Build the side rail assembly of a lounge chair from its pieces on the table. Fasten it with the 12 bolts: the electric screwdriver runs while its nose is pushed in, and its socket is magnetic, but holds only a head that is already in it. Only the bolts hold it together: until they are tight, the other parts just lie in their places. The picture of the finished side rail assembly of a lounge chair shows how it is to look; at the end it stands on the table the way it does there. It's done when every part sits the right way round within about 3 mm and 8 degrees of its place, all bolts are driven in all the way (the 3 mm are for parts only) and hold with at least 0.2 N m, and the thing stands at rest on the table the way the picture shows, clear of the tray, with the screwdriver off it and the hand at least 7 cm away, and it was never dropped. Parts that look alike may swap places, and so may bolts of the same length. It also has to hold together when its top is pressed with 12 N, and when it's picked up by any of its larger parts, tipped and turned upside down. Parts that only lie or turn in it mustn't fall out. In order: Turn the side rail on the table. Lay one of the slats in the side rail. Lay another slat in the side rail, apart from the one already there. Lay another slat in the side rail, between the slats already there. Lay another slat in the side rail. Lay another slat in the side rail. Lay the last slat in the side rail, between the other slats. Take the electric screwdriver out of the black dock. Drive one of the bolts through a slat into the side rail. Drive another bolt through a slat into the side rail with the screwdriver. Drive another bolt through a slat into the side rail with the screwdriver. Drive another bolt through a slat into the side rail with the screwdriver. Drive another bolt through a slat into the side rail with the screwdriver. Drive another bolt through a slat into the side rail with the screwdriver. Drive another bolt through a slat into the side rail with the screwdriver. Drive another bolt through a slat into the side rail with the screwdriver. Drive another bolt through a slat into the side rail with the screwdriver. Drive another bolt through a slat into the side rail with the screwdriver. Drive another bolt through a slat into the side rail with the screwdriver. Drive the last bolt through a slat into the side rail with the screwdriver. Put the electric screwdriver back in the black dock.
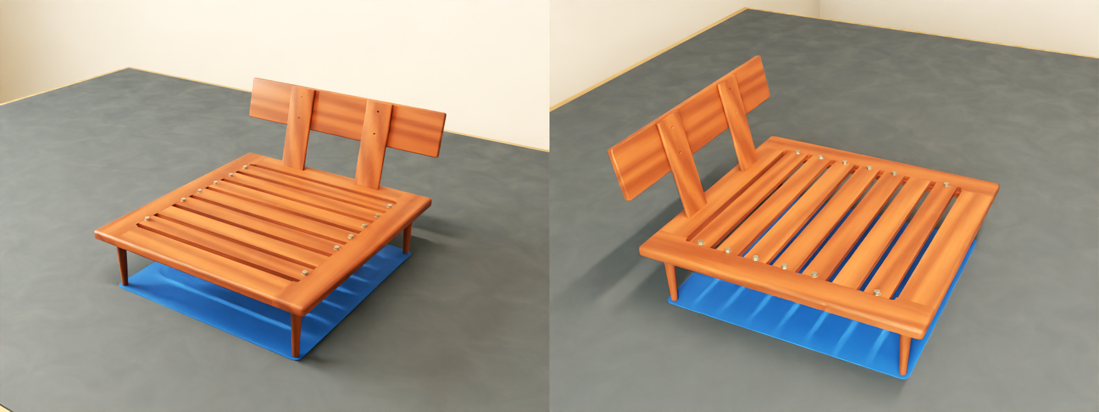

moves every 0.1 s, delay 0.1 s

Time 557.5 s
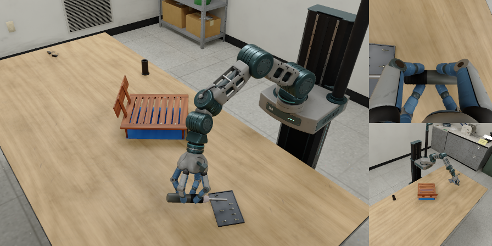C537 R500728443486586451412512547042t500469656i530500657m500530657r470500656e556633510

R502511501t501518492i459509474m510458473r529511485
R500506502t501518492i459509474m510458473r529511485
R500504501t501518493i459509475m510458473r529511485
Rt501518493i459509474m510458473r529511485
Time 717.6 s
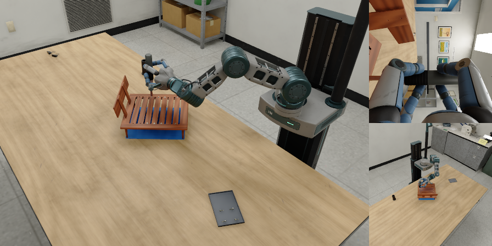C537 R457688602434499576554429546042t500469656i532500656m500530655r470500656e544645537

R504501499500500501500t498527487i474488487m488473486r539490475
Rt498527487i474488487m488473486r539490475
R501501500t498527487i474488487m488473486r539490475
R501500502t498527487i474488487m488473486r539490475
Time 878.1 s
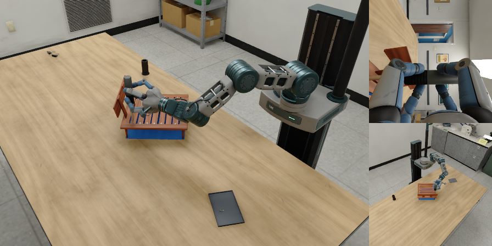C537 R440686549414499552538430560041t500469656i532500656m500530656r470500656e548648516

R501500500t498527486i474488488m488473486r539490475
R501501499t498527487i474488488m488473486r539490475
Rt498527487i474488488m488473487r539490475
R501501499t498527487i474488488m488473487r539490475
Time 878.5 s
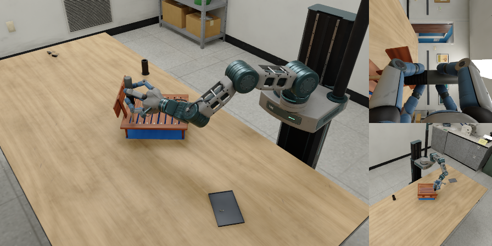C537 R441687548414499552537430560041t500469656i532500656m500530656r470500656e548649516

R501500500t498527486i474488488m488473486r539490475
R501501500t498527486i474488488m488473486r539490475
Rt498527487i474488488m488473487r539490475
R500500501t498527487i474488488m488473487r539490475
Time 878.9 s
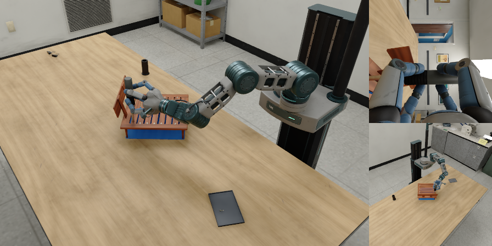C537 R441688548414499552537429560041t500469656i532500656m500530656r470500656e548649516

R498500502t498527487i474488488m488473487r539490475
R497500501t498527486i474488488m488473486r539490475
R499500498t498527486i474488488m488473486r539490475
R501500498t498527487i474488488m488473486r539490475
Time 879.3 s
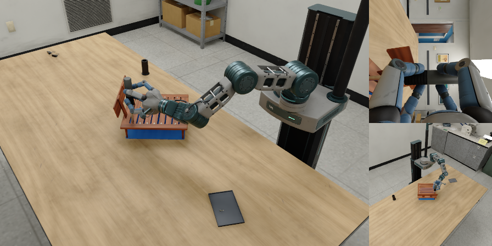C537 R440688549415499552538430560041t500469656i532500656m500530656r470500656e547650516

R502500501t498527487i474488488m488473487r539490475
R500500503t498527487i474488488m488473487r539490475
R498500500t498527486i474488488m488473486r539490475
R499500498t498527486i474488488m488473486r539490475
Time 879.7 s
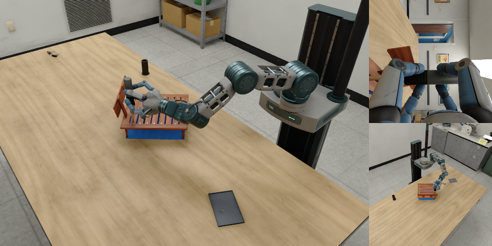C537 R440688549414499552537430560041t500469656i532500656m500530656r470500656e547650516

R501500499t498527487i474488488m488473486r539490475
Rt498527487i474488488m488473486r539490475
R501500501t498527487i474488488m488473487r539490475
Rt498527487i474488488m488473487r539490475
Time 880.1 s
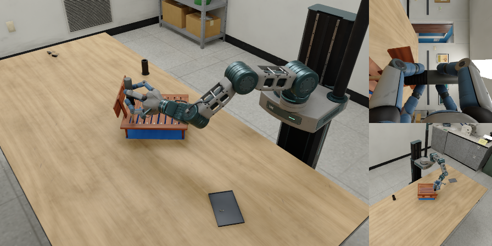C537 R440688549414499552537429560041t500469656i532500656m500530656r470500656e548650516

Rt498527487i474488488m488473486r539490475
Rt498527487i474488488m488473486r539490475
Rt498527487i474488488m488473486r539490475
Rt498527487i474488488m488473487r539490475
Rt498527487i474488488m488473487r539490475
Rt498527487i474488488m488473486r539490475
Rt498527487i474488488m488473486r539490475
Rt498527487i474488488m488473486r539490475
Rt498527487i474488488m488473487r539490475
Rt498527487i474488488m488473487r539490475
Rt498527487i474488488m488473486r539490475
Rt498527487i474488488m488473486r539490475
Rt498527487i474488488m488473486r539490475
Rt498527487i474488488m488473487r539490475
Rt498527487i474488488m488473487r539490475
Rt498527487i474488488m488473486r539490475
Rt498527487i474488488m488473486r539490475
Rt498527487i474488488m488473486r539490475
Rt498527487i474488488m488473487r539490475
Rt498527487i474488488m488473487r539490475
Rt498527487i474488488m488473486r539490475
Rt498527487i474488488m488473486r539490475
Rt498527487i474488488m488473486r539490475
Rt498527487i474488488m488473487r539490475
Rt498527487i474488488m488473487r539490475
Rt498527487i474488488m488473486r539490475
Rt498527487i474488488m488473486r539490475
Rt498527487i474488488m488473486r539490475
Rt498527487i474488488m488473487r539490475
Rt498527487i474488488m488473487r539490475
R500502500t498527487i474488488m488473486r539490475
R500503500t498527487i474488488m488473486r539490475
R500504500t498527487i474488488m488473486r539490475
Rt498527487i474488488m488473486r539490475
R500504500t498527487i474488488m488473486r539490475
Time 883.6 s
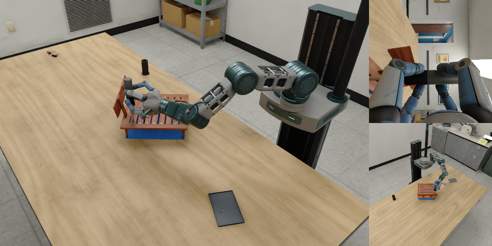C537 R441688549414498552538430560041t500469656i532500656m500530656r470500656e547650516

Rt498527487i474488488m488473486r539490475
R500504500t498527487i474488488m488473486r539490475
R500504500t498527487i474488488m488473486r539490475
R499505500t498527487i474488488m488473486r539490475
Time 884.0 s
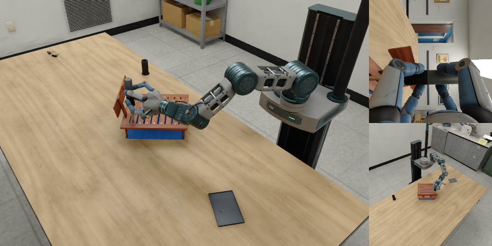C537 R441689549414498552538430560041t500469656i532500656m500530656r471500656e547651516

Rt498527487i474488488m488473486r539490475
Rt498527487i474488488m488473486r539490475
R500504500t498527487i474488488m488473486r539490475
Rt498527487i474488488m488473486r539490475
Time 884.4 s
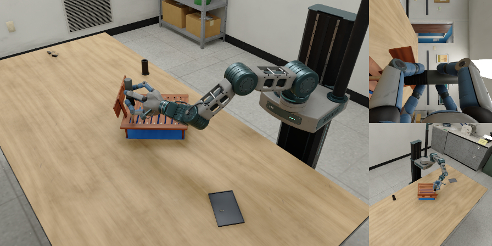C537 R440689549414498552538430560041t500469656i532500656m500530656r471500656e547651516

Rt498527487i474488488m488473486r539490475
R500505500t498527487i474488488m488473486r539490475
Rt498527487i474488488m488473486r539490475
Rt498527487i474488488m488473486r539490475
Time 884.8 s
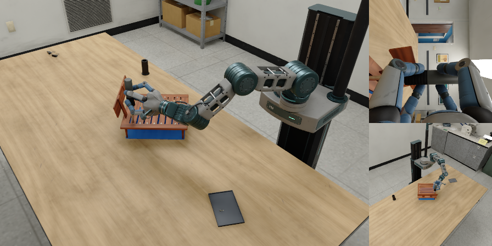C537 R441689549414498552538430560041t500469656i532500656m500530656r471500656e547651516

Rt498527487i474488488m488473486r539490475
Rt498527487i474488488m488473486r539490475
Rt498527487i474488488m488473486r539490475
Rt498527487i474488488m488473486r539490475
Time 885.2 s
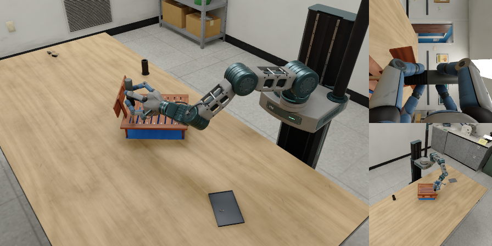C537 R441689549414498552538430560041t500469656i532500656m500530656r470500656e547651516

R499505500t498527487i474488488m488473486r539490475
Rt498527487i474488488m488473486r539490475
Rt498527487i474488488m488473486r539490475
Rt498527487i474488488m488473486r539490475
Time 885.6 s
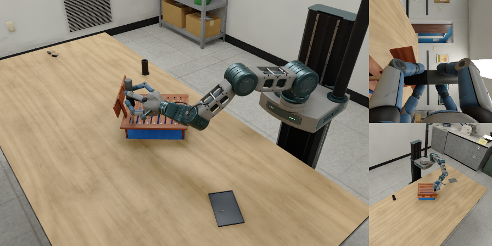C537 R440690549414498552538430560041t500469656i532500656m500530656r470500656e547652516

Rt498527487i474488488m488473486r539490475
Rt498527487i474488488m488473486r539490475
Rt498527487i474488488m488473486r539490475
R500505500t498527487i474488488m488473486r539490475
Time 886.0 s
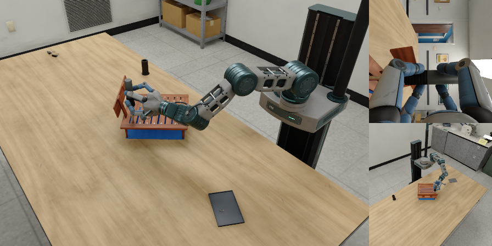C537 R440690549414498552538429560041t500469656i532500656m500530656r470500656e547652516

Rt498527487i474488488m488473486r539490475
Rt498527487i474488488m488473486r539490475
Rt498527487i474488488m488473486r539490475
Rt498527487i474488488m488473486r539490475
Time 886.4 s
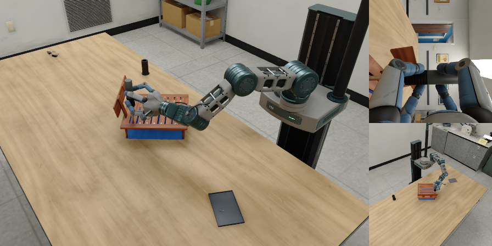C537 R441690549414498552538430560041t500469656i532500656m500530656r470500656e547652516

Rt498527487i474488488m488473486r539490475
R500505501t498527487i474488488m488473486r539490475
Rt498527487i474488488m488473486r539490475
Rt498527487i474488488m488473486r539490475
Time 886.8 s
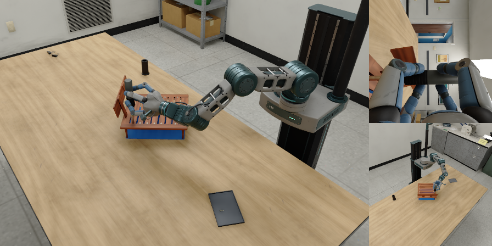C537 R441690549414498552538430560041t500469656i532500656m500530656r471500656e547652516

Rt498527487i474488488m488473486r539490475
Rt498527487i474488488m488472486r540490475
Rt498527487i474488488m488473486r539490475
Rt498527487i474488488m488473486r539490475
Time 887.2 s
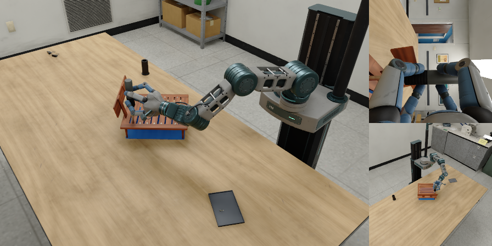C537 R441690549414498552538430560042t500469656i532500656m500530656r470500656e547652516

Rt498527487i474488488m488473486r539490475
Rt498527487i474488488m488473486r539490475e491496499
Rt498527487i474488488m488473486r539490475
Rt498527487i474488488m488473486r539490475
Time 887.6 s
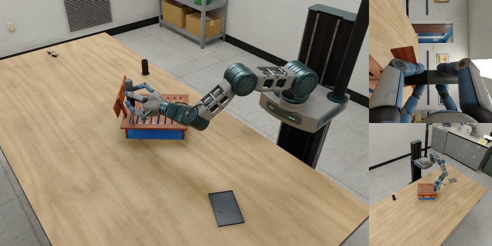C537 R441690549414498552538430560042t500469656i532500656m500530656r470500656e546651516

Rt498527487i474488488m488473486r539490475
Rt498527487i474488488m488473486r539490475
R499505500t498527487i474488488m488473486r539490475
Rt498527487i474488488m488473486r539490475
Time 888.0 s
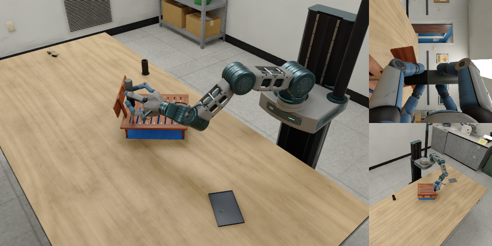C537 R441690549414498552538430560042t500469656i532500656m500530656r470500656e545650516

Rt498527487i474488488m488473486r539490475
Rt498527487i474488488m488473486r539490475
Rt498527487i474488488m488473486r539490475
Rt498527487i474488488m488473486r539490475
R500501501t498527487i474488488m488473486r539490475
R500499501t498527487i474488488m488473486r539490475
R500498501t498527487i474488488m488473486r539490475
R500498500500500500500t498527487i474488488m488473486r539490475
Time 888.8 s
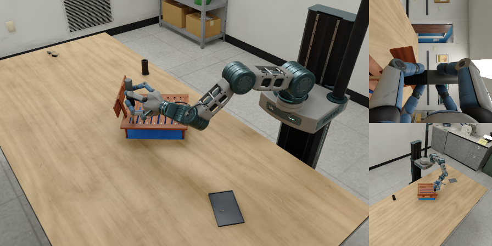C537 R441689549414498552538430560042t500469656i532500656m500530656r470500656e545649516

R500497500t498527487i474488488m488473486r539490475
R500495499t498527487i474488488m488473486r539490475
R500492500t498527487i474488488m488473486r539490475
R500490500t498527487i474488488m488473486r539490475
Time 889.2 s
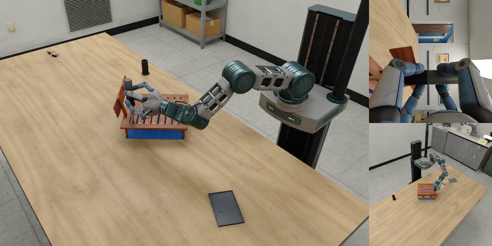C537 R440689549414498552538429560042t500469656i532500656m500530656r470500656e546648516

R500492501t498527487i474488488m488473486r539490475
R500494500t498527487i474488488m488473486r539490475
R501496500t498527487i474488488m488473486r539490475
Rt498527487i474488488m488473486r539490475
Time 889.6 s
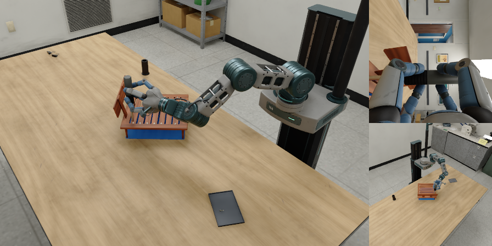C537 R440686549414498552538430560042t500469656i532500656m500530656r470500656e546646516

Rt498527487i474488488m488473486r539490475
Rt498527487i474488488m488473486r539490475
Rt498527487i474488488m488473486r539490475
Rt498527487i474488488m488473486r539490475
Rt498527487i474488488m488473486r539490475
Rt498527487i474488488m488473486r539490475
Rt498527487i474488488m488473486r539490475
Rt498527487i474488488m488473486r539490475
Rt498527487i474488488m488473486r539490475
Rt498527487i474488488m488473486r539490475
Rt498527487i474488488m488473486r539490475
Rt498527487i474488488m488473486r539490475
Rt498527487i474488488m488473486r539490475
Rt498527487i474488488m488473486r539490475
Rt498527487i474488488m488473486r539490475
Rt498527487i474488488m488473486r539490475
Rt498527487i474488488m488473486r539490475
Rt498527487i474488488m488473486r539490475
Rt498527487i474488488m488473486r539490475
Rt498527487i474488488m488473486r539490475
Rt498527487i474488488m488473486r539490475
Rt498527487i474488488m488473486r539490475
Rt498527487i474488488m488473486r539490475
Rt498527487i474488488m488473486r539490475
Rt498527487i474488488m488473486r539490475
Rt498527487i474488488m488473486r539490475
Rt498527487i474488488m488473486r539490475
Rt498527487i474488488m488473486r539490475
Rt498527487i474488488m488473486r539490475
Rt498527487i474488488m488473486r539490475
Rt498527487i474488488m488473486r539490475
Rt498527487i474488488m488473486r539490475
Rt498527487i474488488m488473486r539490475
Rt498527487i474488488m488473486r539490475
Rt498527487i474488488m488473486r539490475
Rt498527487i474488488m488473486r539490475
Rt498527487i474488488m488473486r539490475
Rt498527487i474488488m488473486r539490475
Rt498527487i474488488m488473486r539490475
Rt498527487i474488488m488473486r539490475
Rt498527487i474488488m488473486r539490475
Rt498527487i474488488m488473486r539490475
Rt498527487i474488488m488473486r539490475
Rt498527487i474488488m488473486r539490475
Rt498527487i474488488m488473486r539490475
Rt498527487i474488488m488473486r539490475
Rt498527487i474488488m488473486r539490475
Rt498527487i474488488m488473486r539490475
Rt498527487i474488488m488473486r539490475
Rt498527487i474488488m488473486r539490475
Rt498527487i474488488m488473486r539490475
Rt498527487i474488488m488473486r539490475
Rt498527487i474488488m488473486r539490475
Rt498527487i474488488m488473486r539490475
Rt498527487i474488488m488473486r539490475
Rt498527487i474488488m488473486r539490475
Rt498527487i474488488m488473486r539490475
Rt498527487i474488488m488473486r539490475
Rt498527487i474488488m488473486r539490475
Rt498527487i474488488m488473486r539490475
Rt498527487i474488488m488473486r539490475
Rt498527487i474488488m488473486r539490475
Rt498527487i474488488m488473486r539490475
Rt498527487i474488488m488473486r539490475
Rt498527487i474488488m488473486r539490475
Rt498527487i474488488m488473486r539490475
Rt498527487i474488488m488473486r539490475
Rt498527487i474488488m488473486r539490475
Rt498527487i474488488m488473486r539490475
Rt498527487i474488488m488473486r539490475
Rt498527487i474488488m488473486r539490475
Rt498527487i474488488m488473486r539490475
Rt498527487i474488488m488473486r539490475
Rt498527487i474488488m488473486r539490475
R500498500t498527487i474488488m488473486r539490475
R499491498499499499500t498527487i474488488m488473486r539490475
R497486494497498498500t498527487i474488488m488473486r539490475
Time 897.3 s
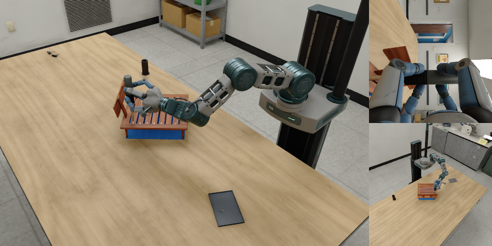C537 R441685549414498552538430560042t500469656i532500656m500530656r470500656e546646516

R493485485492496494500t498527487i474488488m488473486r539490475
R490492474488494491500t498527487i474488488m488473486r539490475
R489506464486491489500t498527487i474488488m488473486r539490475
R491522460486490488500t498527487i474488488m488473486r539490475
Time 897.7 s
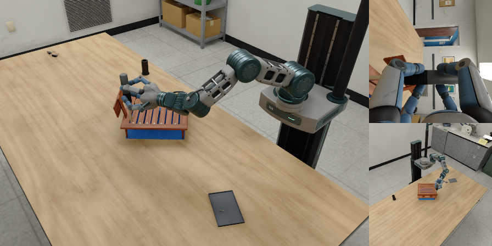C537 R437681540412513545527435571042t500469656i532500656m500530656r470500656e550635517

R493529457486490487500t498527487i474488488m488473486r539490475
R496527455487490487500t498527487i474488488m488473486r539490475
R499525453488489488500t498527487i474488488m488473486r539490475
R502523453488488488500t498527487i474488488m488473486r539490475
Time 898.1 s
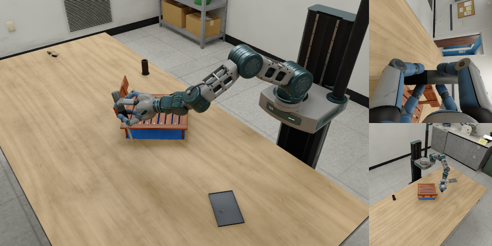C537 R434694522411536528505447585042t500469656i532500656m500530656r470500656e550633516

R505521452489488487500t498527487i474488488m488473486r539490475
R509518452490488487500t498527487i474488488m488473486r539490475
R512518452490487488500t498527487i474488488m488473486r539490475
R514517452491487488500t498527487i474488488m488473486r539490475
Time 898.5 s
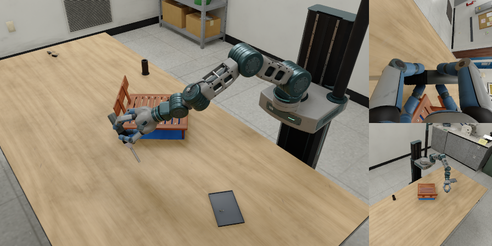C537 R437703501416555506481462591042t500469656i532500656m500530656r470500656e550632516

R516516454492487488500t498527487i474488488m488473486r539490475
R519514453492486488500t498527487i474488488m488473486r539490475
R522512453492486489500t498527487i474488488m488473486r539490475
R524510453493486489500t498527487i474488488m488473486r539490475
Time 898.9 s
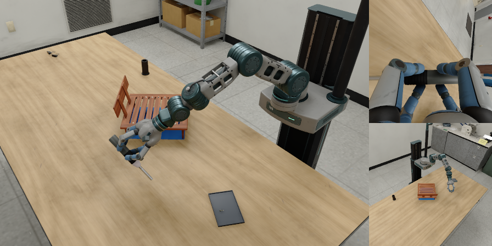C537 R445711480428567483459478588042t500469656i532500656m500530656r470500656e549631515

R527509455493485489500t498527487i474488488m488473486r539490475
R530508456494484489500t498527487i474488488m488473486r539490475
R532508460494484489500t498527487i474488488m488473486r539490475
R535509462494484490500t498527487i474488488m488473486r539490475
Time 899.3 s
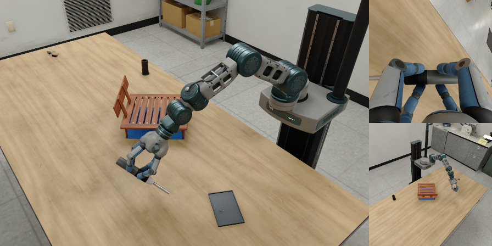C537 R457715460445575463439493579042t500469656i532500656m500530656r470500656e548632515

R538511466495484490500t498527487i474488488m488473486r539490475
R540512469495483490500t498527487i474488488m488473486r539490475
R540510471495483490500t498527487i474488488m488473486r539490475
R540508473496483491500t498527487i474488488m488473486r539490475
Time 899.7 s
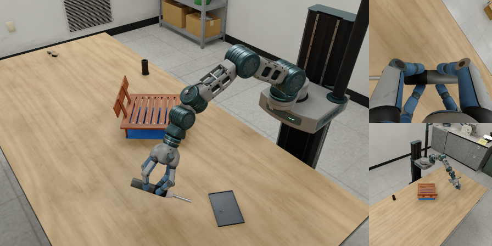C537 R473720445467578447422508562042t500469656i532500656m500530656r470500656e546634514

R536510479497485493500t498527487i474488488m488473486r539490475
R530515486497488494500t498527487i474488488m488473486r539490475
R520519493498492496500t498527487i474488488m488473486r539490475
R512520497499496498500t498527487i474488488m488473486r539490475
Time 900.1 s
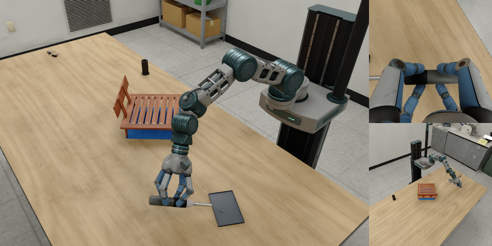C537 R488726437485578439413519545042t500469656i532500656m500530656r470500656e543638513

R507517499t498527487i474488488m488473486r539490475
R505513500t498527487i474488488m488473486r539490475
R503509501t498527487i474488488m488473486r539490475
R502505501t498527487i474488488m488473486r539490475
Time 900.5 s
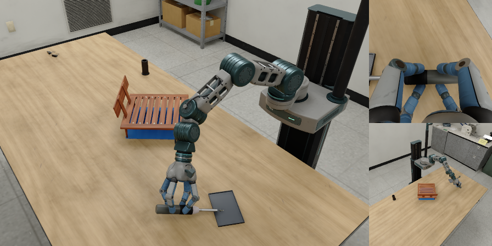C537 R491733436487578439412520543042t500469656i532500656m500530656r470500656e543640512

R501503501500500500500t498527487i474488488m488473486r539490475
R501501500t498527487i474488488m488473486r539490475
Rt498527487i474488488m488473486r539490475
Rt498527487i474488488m488473486r539490475
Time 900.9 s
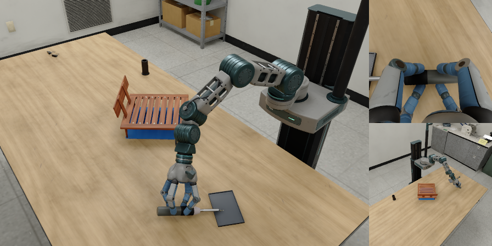C537 R491734436488578439412521543042t500469656i532500656m500530656r471500656e543641512

R500500500t498527487i474488488m488473486r539490475
Rt498527487i474488488m488473486r539490475
Rt498527487i474488488m488473486r539490475
Rt498527487i474488488m488473486r539490475
Rt498527487i474488488m488473486r539490475
Rt498527487i474488488m488473486r539490475
Rt498527487i474488488m488473486r539490475
Rt498527487i474488488m488473486r539490475
Rt498527487i474488488m488473486r539490475
Rt498527487i474488488m488473486r539490475
Rt498527487i474488488m488473486r539490475
Rt498527487i474488488m488473486r539490475
Rt498527487i474488488m488473486r539490475
Rt498527487i474488488m488473486r539490475
Rt498527487i474488488m488473486r539490475
Rt498527487i474488488m488473486r539490475
Rt498527486i474488487m488473486r539490475
Rt498527486i474488487m488473486r539490475
Rt498527487i474488487m488473486r539490475
Rt498527487i474488487m488473486r539490475
Rt498527487i474488487m488473486r539490475
Rt498527486i474488487m488473486r539490475
Rt498527486i474488487m488473486r539490475
Rt498527487i474488487m488473486r539490475
Rt498527487i474488487m488473486r539490475
R500499500t498527487i474488487m488473486r539490475
R501498500t498527487i474488487m488473486r539490475
R502498500t498527487i474488487m488473486r539490475
Rt498527487i474488487m488473486r539490475
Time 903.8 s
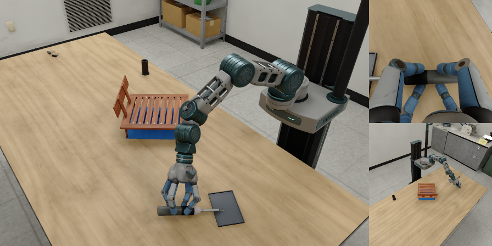C537 R492733436488578439412520543042t500469656i532500656m500530656r470500656e543640512

R502499500t498527486i474488487m488473486r539490475
R502499500t498527486i474488487m488473486r539490475
R503499500t498527487i474488487m488473486r539490475
R504499501t498527487i474488487m488473486r539490475
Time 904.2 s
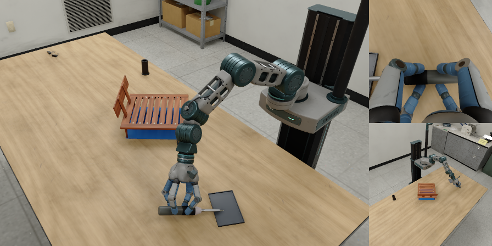C537 R492733436488578439412520543042t500469656i532500656m500530656r470500656e544639512

R504499501t498527487i474488487m488473486r539490475
R505499501t498527486i474488487m488473486r539490475e505500498
R506500501t498527486i474488487m488473486r539490475
R507500501t498527487i474488487m488473486r539490475
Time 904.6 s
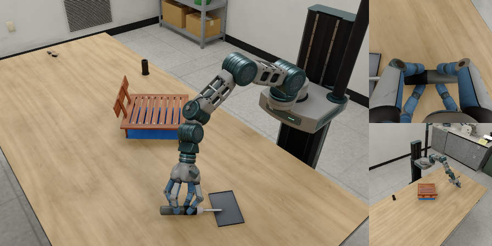C537 R494733437488578439412520543042t500469656i532500656m500530656r470500656e545639512

R507500502t498527487i474488487m488473486r539490475
R508500502t498527487i474488487m488473486r539490475
R509499501t498527486i474488487m488473486r539490475
R509499501t498527486i474488487m488473486r539490475
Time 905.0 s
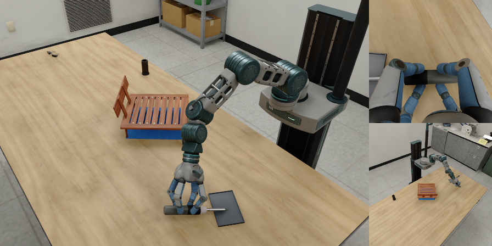C537 R498733437488578439412520543042t500469656i532500656m500530656r470500656e547637511

R508499502t498527487i474488487m488473486r539490475
R508499502t498527487i474488487m488473486r539490475
R508499502t498527487i474488487m488473486r539490475
R508500503t498527486i474488487m488473486r539490475
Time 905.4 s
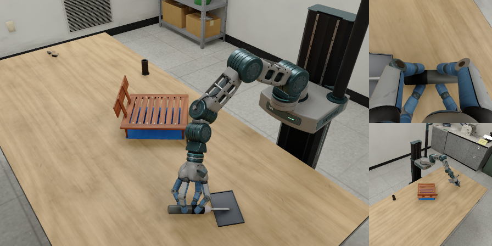C537 R501733438488578439412520543042t500469656i532500656m500530656r470500656e549635511

R508499503t498527487i474488487m488473486r539490475
R508499502t498527487i474488487m488473486r539490475
R508499501t498527487i474488487m488473486r539490475
R507499501t498527487i474488487m488473486r539490475
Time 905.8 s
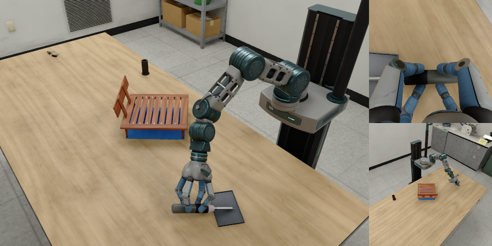C537 R505733439488578439412520543042t500469656i532500656m500530656r470500656e551633511

R505499502t498527486i474488487m488473486r539490475
R503499502t498527486i474488487m488473486r539490475
R502499501t498527487i474488487m488473486r539490475
R502499501t498527487i474488487m488473486r539490475
